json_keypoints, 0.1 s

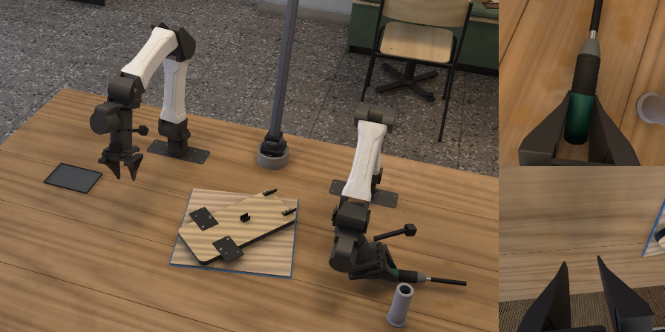R 333 -326 112, 41 8 -91, -17 98 1, 40. L 365 426 33, -9 52 -85, 99 17 0, 30. Camera 1355 363 1150, -73 -24 -64, -32 95 1
{"right": {"points": [283.6, -335.7, 221.2, 338.5, -355.4, 112.1, 328.1, -296.3, 112.7]}, "left": {"points": [376.2, 363.6, 134.7, 389.8, 430.1, 32.7, 340.9, 421.6, 32.8]}}

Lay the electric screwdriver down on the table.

{"left": {"points": [375.8, 363.7, 129.6, 384.4, 429.3, 27.5, 345.4, 422.6, 27.6]}}
